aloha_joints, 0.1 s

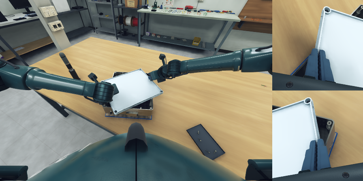R joints 99 33 -123 95 -122 27 61, 594 -94 118, 57 37 -73, 47 -88 -8, 2. L joints 89 36 -111 124 -141 91 126, 458 163 119, 61 25 -75, 47 -88 8, 2. Torso joints 364. Base. Head 0 48. Camera 108 0 530, 67 0 -74, 0 -100 0
[1.561, 0.626, -1.942, 2.164, -2.455, 1.591, 2.191, 0.02, 1.734, 0.578, -2.149, 1.651, -2.134, 0.465, 1.061, 0.02, 0.364, 0.000, 0.000, 0.000, 0.000, 0.835]

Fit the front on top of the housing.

[1.558, 0.628, -1.946, 2.162, -2.460, 1.587, 2.192, 0.15, 1.732, 0.580, -2.150, 1.650, -2.136, 0.463, 1.060, 0.15, 0.363, 0.000, 0.000, 0.000, 0.000, 0.835]
